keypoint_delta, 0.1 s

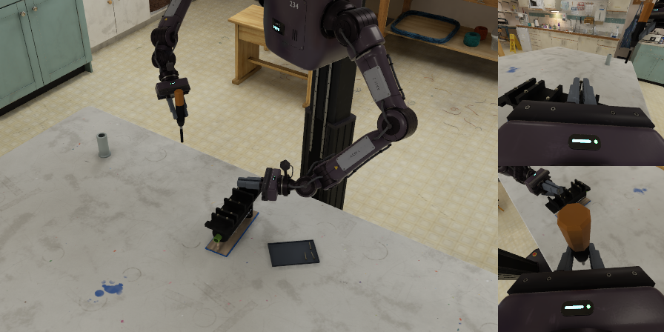R -223 1093 1714, 31 65 -70, -92 0 -40, 28. L -10 1183 1458, -98 7 18, 18 -1 98, 6. Base. Camera 1332, 1 61 79, 100 -1 0

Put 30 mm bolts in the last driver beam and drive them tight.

R500499500475501489525501511 L500502499499501498500501507 B500500500
